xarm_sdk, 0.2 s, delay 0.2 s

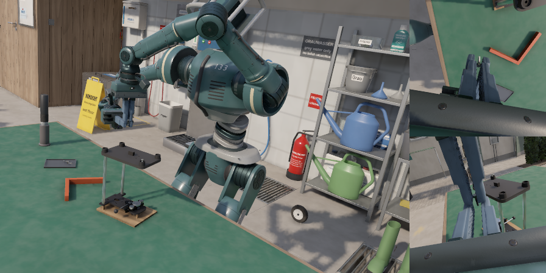R 359 -127 997, 25 97 0, 97 -25 0, 12. L 359 -125 1020, 0 0 -100, 97 -26 0, 6. Base. Camera 1056 824 1348, -73 -62 -30, -67 73 13
right.set_servo_cartesian([358.8, -126.5, 997.0, 15.0, -89.9, -119.7])
right.set_gripper_position(95)
left.set_servo_cartesian([359.0, -124.9, 1020.3, 179.9, -0.3, 74.9])
left.set_gripper_position(47)
base.move(0.0, 0.0, 0.0)

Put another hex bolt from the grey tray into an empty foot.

right.set_servo_cartesian([352.0, -169.0, 986.5, 180.6, -75.9, 73.7])
right.set_gripper_position(71)
left.set_servo_cartesian([359.1, -124.9, 1027.2, 179.9, -0.2, 74.4])
left.set_gripper_position(0)
base.move(-0.1, 0.2, 0.0)
